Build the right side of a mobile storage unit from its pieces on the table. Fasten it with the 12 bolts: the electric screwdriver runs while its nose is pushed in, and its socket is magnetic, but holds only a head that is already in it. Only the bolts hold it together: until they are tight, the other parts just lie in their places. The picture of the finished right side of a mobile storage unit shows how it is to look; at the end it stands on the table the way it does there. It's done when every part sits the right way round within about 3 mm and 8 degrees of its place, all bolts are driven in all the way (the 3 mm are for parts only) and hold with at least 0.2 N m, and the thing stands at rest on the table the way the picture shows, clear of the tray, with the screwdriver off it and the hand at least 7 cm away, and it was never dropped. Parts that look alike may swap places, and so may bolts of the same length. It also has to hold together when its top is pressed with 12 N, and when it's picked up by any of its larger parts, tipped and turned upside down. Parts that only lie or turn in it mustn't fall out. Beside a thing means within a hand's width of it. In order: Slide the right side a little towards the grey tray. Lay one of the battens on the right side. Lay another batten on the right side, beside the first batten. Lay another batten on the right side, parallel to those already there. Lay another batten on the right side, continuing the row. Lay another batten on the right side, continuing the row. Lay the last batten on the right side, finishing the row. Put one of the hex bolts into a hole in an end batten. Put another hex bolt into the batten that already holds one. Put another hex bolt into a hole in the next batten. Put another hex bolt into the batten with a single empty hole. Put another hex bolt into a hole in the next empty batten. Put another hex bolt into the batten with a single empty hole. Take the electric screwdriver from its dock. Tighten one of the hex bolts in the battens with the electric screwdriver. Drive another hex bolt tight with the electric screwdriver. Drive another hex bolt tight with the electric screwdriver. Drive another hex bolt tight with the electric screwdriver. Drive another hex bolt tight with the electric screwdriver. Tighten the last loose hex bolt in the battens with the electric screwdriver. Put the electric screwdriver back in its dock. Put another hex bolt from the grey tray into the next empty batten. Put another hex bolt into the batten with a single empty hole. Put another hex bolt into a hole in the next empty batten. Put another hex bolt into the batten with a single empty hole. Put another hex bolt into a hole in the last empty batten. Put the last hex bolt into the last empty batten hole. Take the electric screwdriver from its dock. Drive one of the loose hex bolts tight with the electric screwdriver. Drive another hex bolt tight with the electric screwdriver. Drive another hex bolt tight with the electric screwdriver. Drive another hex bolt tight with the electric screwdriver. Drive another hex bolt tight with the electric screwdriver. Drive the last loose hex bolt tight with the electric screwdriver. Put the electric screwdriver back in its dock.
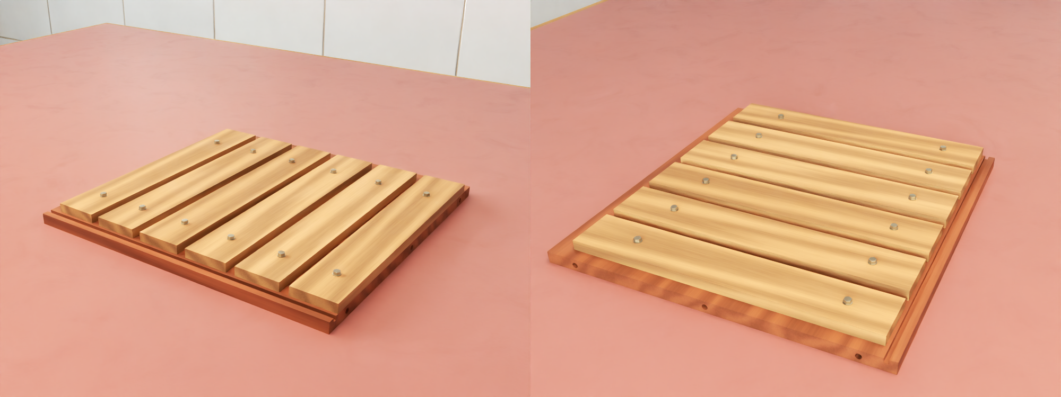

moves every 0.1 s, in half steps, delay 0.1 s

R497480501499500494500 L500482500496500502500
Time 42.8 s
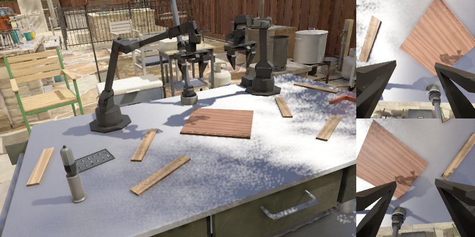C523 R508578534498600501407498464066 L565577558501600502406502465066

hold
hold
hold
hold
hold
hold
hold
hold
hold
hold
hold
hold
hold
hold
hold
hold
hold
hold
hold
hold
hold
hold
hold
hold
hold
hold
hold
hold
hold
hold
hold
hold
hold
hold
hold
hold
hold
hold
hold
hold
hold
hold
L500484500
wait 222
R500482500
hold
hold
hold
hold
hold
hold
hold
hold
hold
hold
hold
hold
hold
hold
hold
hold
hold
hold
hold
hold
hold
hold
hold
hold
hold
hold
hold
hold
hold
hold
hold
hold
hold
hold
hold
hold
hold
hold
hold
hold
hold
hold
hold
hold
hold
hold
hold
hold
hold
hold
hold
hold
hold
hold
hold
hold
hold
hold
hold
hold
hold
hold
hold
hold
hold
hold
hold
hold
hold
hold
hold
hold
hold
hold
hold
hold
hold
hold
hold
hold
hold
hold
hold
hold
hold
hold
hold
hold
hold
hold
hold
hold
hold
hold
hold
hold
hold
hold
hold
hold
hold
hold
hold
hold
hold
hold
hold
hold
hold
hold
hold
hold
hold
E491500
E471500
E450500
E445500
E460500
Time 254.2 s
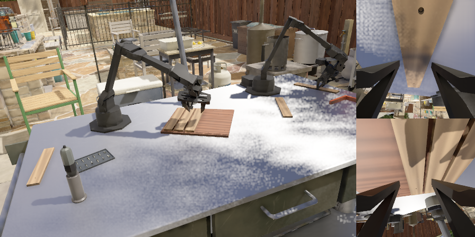C523 R511623554510584554406490533054 L699636638469586541422502437054

hold
hold
L501496503
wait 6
L501496503499498497460
L502496501499498497460
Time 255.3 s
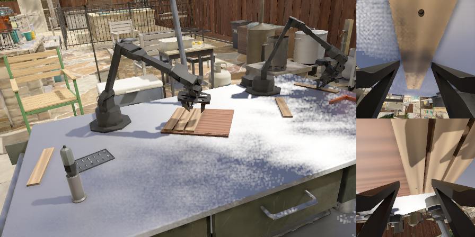C523 R511623554510584554406490533054 L699637638469586541422502437054

L504494501499498497460
L503494503501498498460
L503494503501498498490
L503494503501498498490
L503494503501498498490
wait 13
R510470497 L504488501
R511468498 L506482502
L509462499499498496500
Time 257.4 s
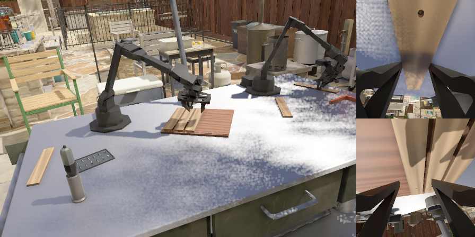C523 R511623554510584554406490533054 L699637638469586541422502437041

L514440490494500492500
L516420472486504493500
L514410448475510493500
L502414418463518497500
L489418388455526501500
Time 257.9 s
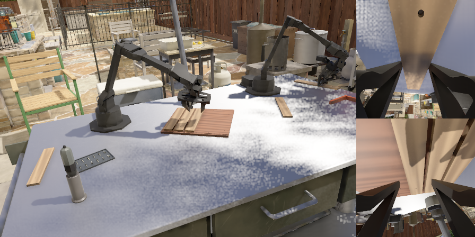C523 R511623554510584554406490533054 L699630636468587538422498438041

L473424367450532503500
L461430359449534505500
L451434359451536506500
L441438362452538508500
L432438369456540510500
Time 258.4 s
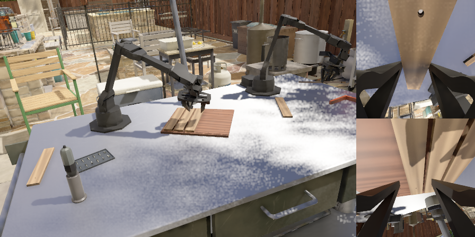C523 R511623554510584554406490533054 L693620614467593517412476458041

L424440375458542510500
L417440383460544511500
L411442387460544511500
L403442397462544512500
L394444405463544514500
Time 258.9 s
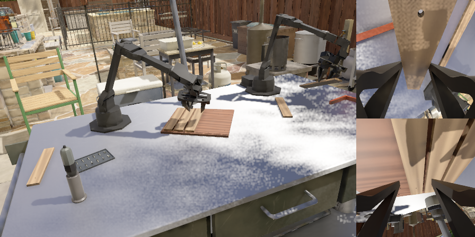C523 R511623554510584554406490533054 L677614591458591504409459492041

L385444412464544517500
L376446419465544519500
L368448429467544522500
R511470498497500490500 L361448442468546525500
R514466497493498489500 L357450453466546528500
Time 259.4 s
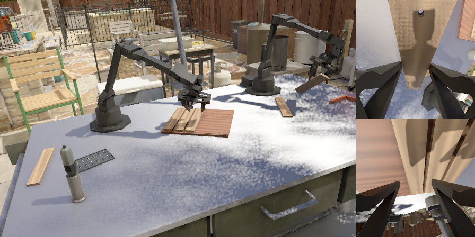C523 R511623554510584554406490533054 L658607576448586499417450524041

R518462498491494484500 L357448461468544531500
R527446497482484474500 L358448462467544533500
R539428497470472464500 L360448463467544533500
R553408495457460453500 L360448458466546537500
R561394496449454446500 L361448456465544538500
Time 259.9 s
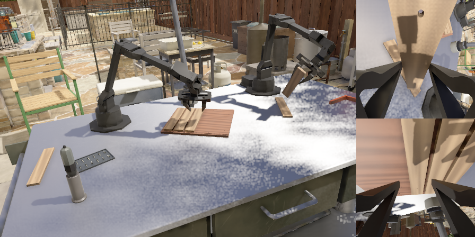C523 R513621553512586549404498528054 L629600566430572503443443559041

R566384494444448442500 L361450455464544540500
R567378492441446440500 L362446453463542544500
R568376488438446442500 L361444455462542548500
R571376487437446445500 L362442453461542550500
R571378487436446447500 L364440453460540554500
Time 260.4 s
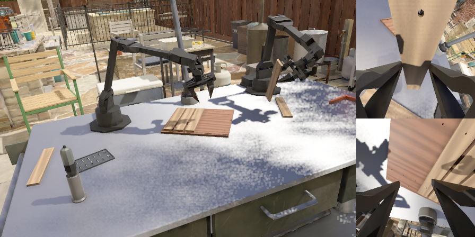C523 R523607552528593525406531488054 L602593558415552513480447583041

R572380488435446451500 L366438454456538557500
R572388490433446455500 L365438456455534560500
R574396490432446459500 L366436458454532562500
R573398492429448460500 L374438461457528561500
R572398494429448462500 L387442466458524557500
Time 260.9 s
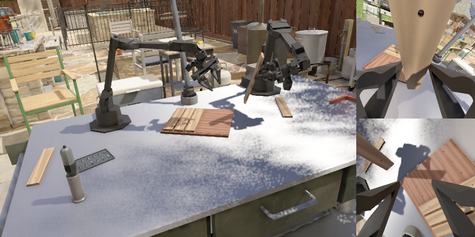C523 R536593549547588500430538440054 L576585550406523525518471594041

R568402495431452467500 L414450473466518547500
R563410495438458471500 L442458479475512536500
R550424497451468478500 L469466487
R537438498466478483500 L486472493489502513500
R522452499479488488500
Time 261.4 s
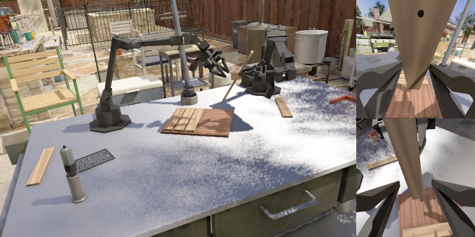C523 R548580548564574482459514410054 L560579545406502534534496594041

hold
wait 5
R507470505
hold
hold
hold
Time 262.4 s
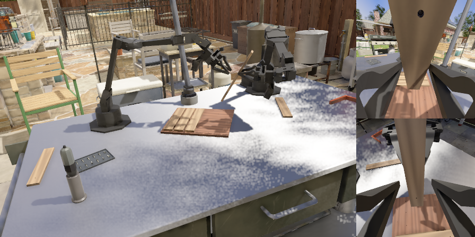C523 R550578547567572479463507407054 L560579545406501534534497594041

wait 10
R508470503
R510472497
R518478492499498491500
R528486487
R534492482
R534492482
R531486485
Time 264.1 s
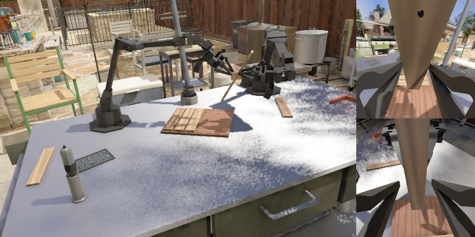C523 R553580546567571480464508407054 L560579545406501534534497594041

R522480491
R515476493
hold
hold
hold
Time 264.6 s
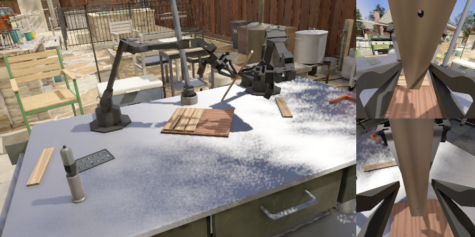C523 R556583545567571480464508407054 L560579545406501534534497594041

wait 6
R505468493499500491460
R505468493499500491460
R505468493498500493460
hold
hold
R504470495498500493460
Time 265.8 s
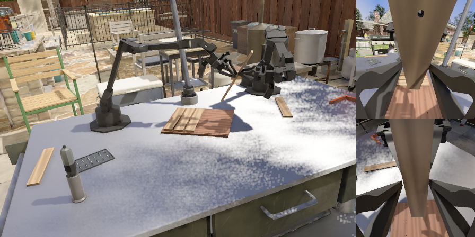C523 R556583545568571480464508407045 L560579545406501534534497594041

R504470495498500493490
R504470495498500493490
R504470495498500493490
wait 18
L496480501492502504514
R504468495 L496480501492502504513
hold
hold
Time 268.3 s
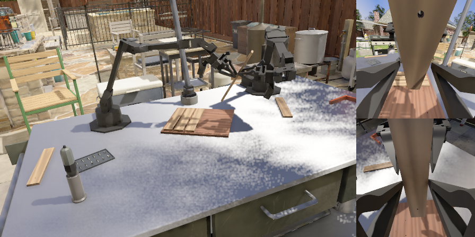C523 R556583545567571480464508407041 L560579544406500534534498594054

L497482501
L500484500
L510488497495500502500
L524496492
R504468495501500492500 L541504485496498501500
R499470496503502492500 L558512480498496495500
R491476497510510495500 L566510488504494482500
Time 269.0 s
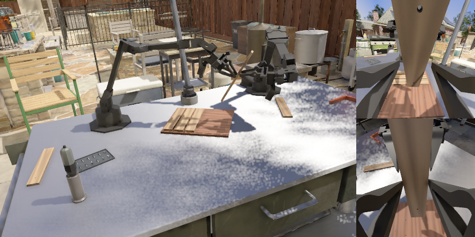C523 R556583545567571480464508407041 L561580544406500535535497594054

R478484496523520500500 L565498502515490465500
R462494499538532505500 L561488520526486450500
R451504500552544510500 L557476535531480437500
R442510501557552512500 L557474544534474429500
R439514504560556515500 L558480544535468425500
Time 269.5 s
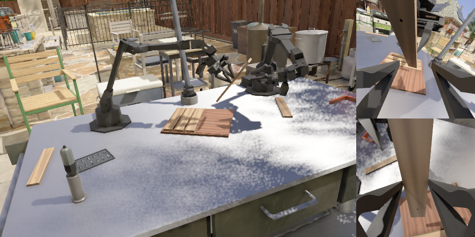C523 R551588546559580485447525419041 L574585545407522530523470593054

R439522506559558519500 L560484545533462425500
R438534507559560525500 L564488546531458426500
R440542508556562528500 L566490547526454427500
R440552508554562532500 L565494549524450428500
R440562506551562535500 L565498549521446429500
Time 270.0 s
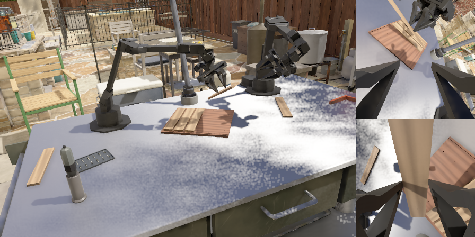C523 R541598547541591498418537457041 L584585553420557520482446582054

R440568506550562539500 L567498550519444430500
R443568505547562542500 L567500551516440431500
R445568506546560544500 L566502553512440432500
R449566507542556543500 L567506556506438434500
R454562509535550540500 L571512557502436435500
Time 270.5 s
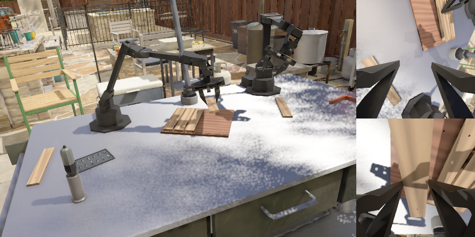C523 R528615549515597520401513511041 L599589563454589505424458550054

R463556508525538530500 L573516556497436437500
R478548507517526519500 L572516555491440442500
R490538505509514510500 L563512548488452451500
R498524499 L547504536488466464500
R501510496 L530498523491480478500
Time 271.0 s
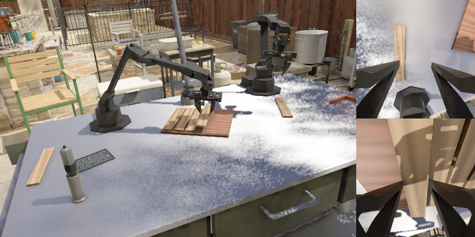C523 R522627551503595532406492532041 L613593574492600494401493512054

R503500497
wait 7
L498490499
hold
hold
hold
hold
hold
hold
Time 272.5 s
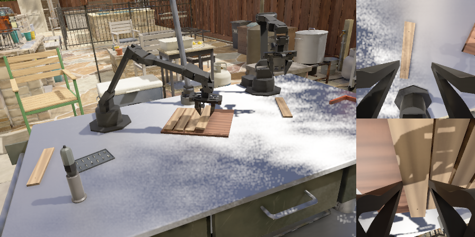C523 R522629551502595532406491532041 L616594576500600493400500506054

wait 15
R503490499499500496500
R504494499
R504500501499500497500
R506504502499498497500 L498490499
R505508504
R507506505
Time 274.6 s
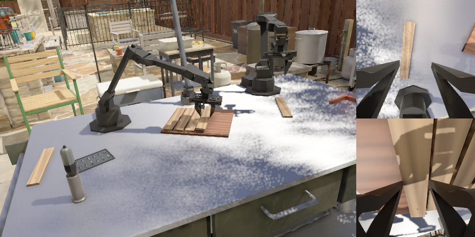C523 R522630551502595532406491533041 L616594576500600493400500506054

R507502505
hold
hold
R505490504
hold
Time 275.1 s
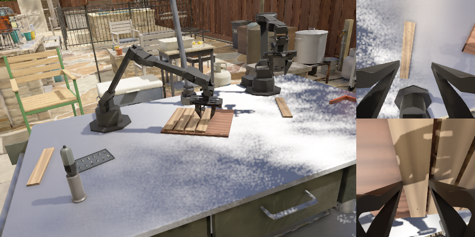C523 R523633551502595532406491533041 L616594576500600493400500506054

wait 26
R505488504499498496514
R505488504499498496513
hold
hold
R507484505
R509476503499500496500
R512464502498500493500
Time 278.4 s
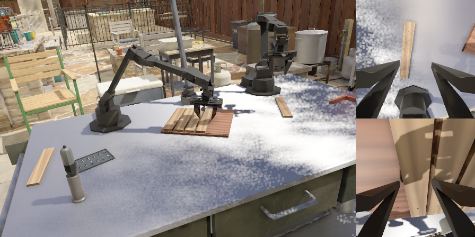C523 R523633551502595532406491533054 L616594576500600493400500506054

R515448501
R517432500497500490500
R517418500
R515414499
R515420501
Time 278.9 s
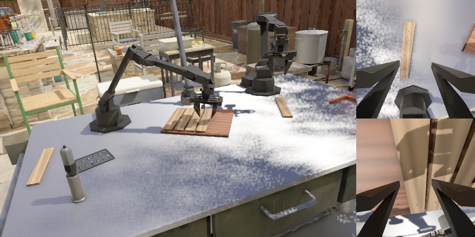C523 R522630551501595532406490533054 L616594576500600493400500506054

R513432500
hold
hold
hold
hold
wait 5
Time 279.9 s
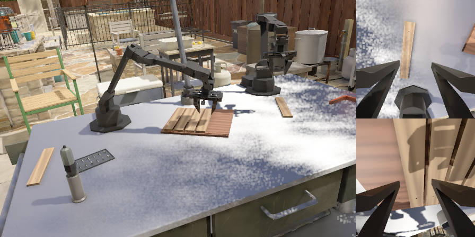C523 R522625551501595532406490533054 L616594576500600493400500506054

hold
hold
R515456501498500489500
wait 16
R513458500
hold
hold
hold
R513458500
hold
hold
hold
hold
hold
hold
hold
hold
hold
hold
hold
hold
hold
R511460500
R503462492498502493500
R491466484498504495500
R465468462498510499500
R436472437499514502500
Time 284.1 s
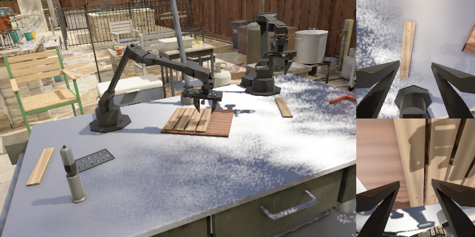C523 R522625550501595532406490533054 L616594576500600493400500506054

R412470413501518504500
R400470400501518504500
R395468396501518503500
R394468398499514502500
R394470398500512500500
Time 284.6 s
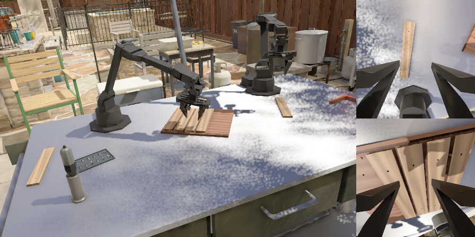C523 R504625534498594534411483543054 L616594576500600493400500506054

R395474401498512499500
R393476402498510499500
R392478404498510499500
R391478408499508497500
R389478412497510497500
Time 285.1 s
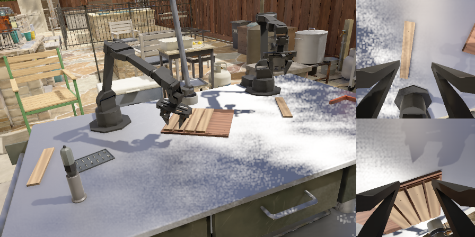C523 R485624517498594535415480548054 L616594576500600493400500506054

R384480414
R381482417497508497500
R375482421498508495500
R373480423
R371480428496506494500
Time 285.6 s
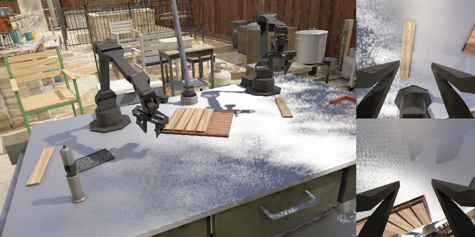C523 R460624499500593536417480553054 L616594576500600493400500506054

R369484432
R369488438497504497500
R368490440497502497500
R367492444498502495500
R366492448498498495500
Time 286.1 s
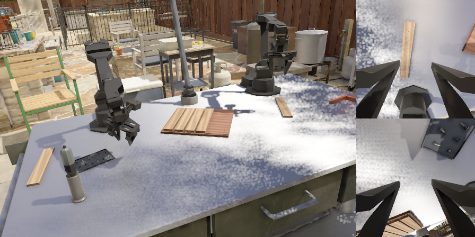C523 R437624487503593536418481554054 L616594576500600493400500506054

R363494449498496495500
R362494453496492494500
R359496456496488494500
R357498461496486492500
R355498467498480493500
